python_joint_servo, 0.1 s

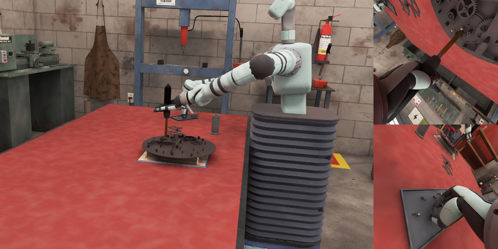R joints 52 36 -35 49 115 -84 -56, 570 -231 0, 0 0 -100, 13 99 0, 0, tips 15 34 90, 16 45 91, 6 37 53. L joints 51 87 -70 107 -14 -30 26, 583 412 182, 85 49 -19, -43 85 30, 0, tips 15 -57 97, 17 -61 105, 4 -32 101. Torso joints 242. Base. Camera 215 1853 501, 16 -96 -25, -98 -17 5
right.servo_j([0.903, 0.627, -0.607, 0.859, 1.999, -1.467, -0.982])
right.gripper.move(0.000)
right.move_thumb(0.015, 0.034, 0.090)
right.move_index(0.016, 0.045, 0.091)
right.move_middle(0.006, 0.037, 0.053)
left.servo_j([0.882, 1.519, -1.217, 1.863, -0.252, -0.523, 0.453])
left.gripper.move(0.000)
left.move_thumb(0.015, -0.057, 0.097)
left.move_index(0.017, -0.061, 0.105)
left.move_middle(0.004, -0.032, 0.101)
torso.move(0.242)
base.move(0.000, 0.000, 0.000)

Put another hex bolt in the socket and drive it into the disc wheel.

right.servo_j([0.903, 0.623, -0.608, 0.851, 1.996, -1.464, -0.988])
right.move_thumb(0.016, 0.038, 0.087)
right.move_index(0.016, 0.040, 0.089)
left.servo_j([0.887, 1.521, -1.221, 1.864, -0.243, -0.519, 0.448])
left.move_thumb(0.017, -0.078, 0.079)
left.move_index(0.017, -0.054, 0.104)
left.move_middle(0.005, -0.027, 0.098)
